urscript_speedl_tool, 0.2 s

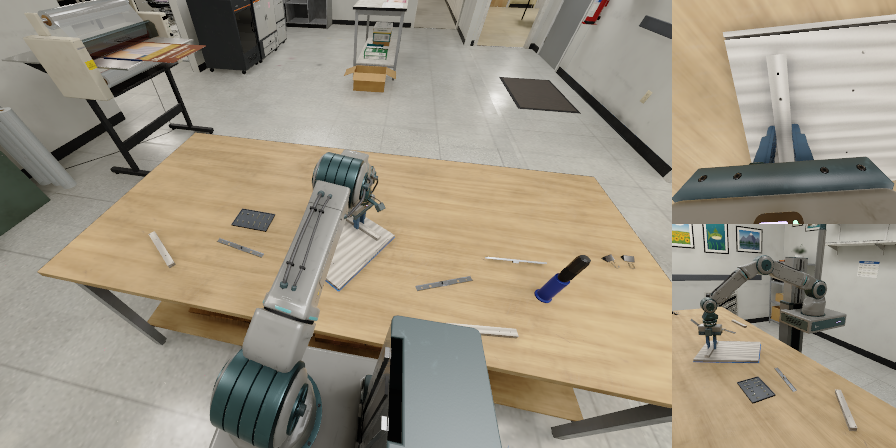R 88 753 712, 0 100 -1, -68 0 -73, 21. Base. Head -80 47. Camera 784, 0 73 69, 100 0 0

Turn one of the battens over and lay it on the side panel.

speedl(in_tool([0.000, 0.000, 0.000, 0.00, 0.00, 0.00]), a=5)
rq_move(163)
set_base([0.000, 0.000, 0.00])
set_head([0.00, 0.00])
